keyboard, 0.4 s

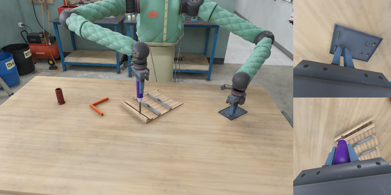R -33 565 993, -2 100 -1, -42 0 91, 33. L 497 733 1025, 0 100 1, 81 0 59, 11. Base. Camera 760, 0 53 85, 100 0 0

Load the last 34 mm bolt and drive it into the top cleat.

R> x33
